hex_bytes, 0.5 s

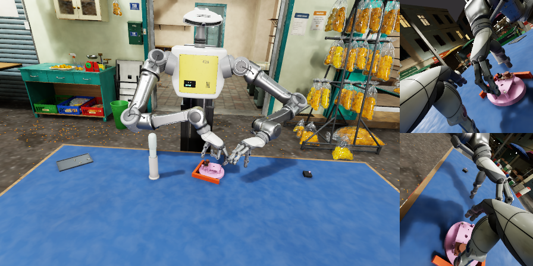R 95 566 909, -6 100 3, 93 6 -37, 95, tips 10 -4 134, 26 107 136, 7 106 135, -11 44 72. L 199 543 847, -39 87 -31, 68 50 54, 104, tips 9 10 133, 24 -111 135, 7 -112 135, -11 -114 131. Base. Camera 628, 2 43 90, 100 -5 0

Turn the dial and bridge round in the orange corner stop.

7F680C8C07EC7F07E515A800800800800800800800800800800800800800800800800800800006800800800800800800800800800800800800800800800
